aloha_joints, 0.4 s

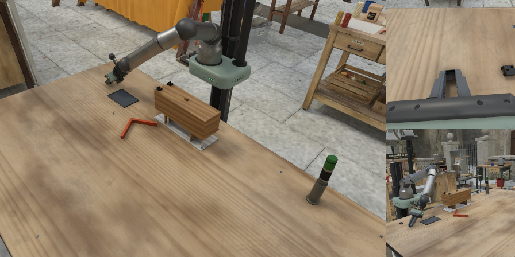R joints -26 65 -54 102 9 17 73, 572 -263 779, 11 -70 -71, -99 -16 0, 18. Torso joints 457. Base. Camera 1247 1006 1620, -57 -51 -65, -70 71 6
[-0.457, 1.136, -0.934, 1.786, 0.149, 0.296, 1.279, 0.16, 0.457, 0.000, 0.000, 0.000]

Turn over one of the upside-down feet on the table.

[-0.454, 1.145, -0.930, 1.782, 0.152, 0.292, 1.282, 0.00, 0.457, 0.000, 0.000, 0.000]
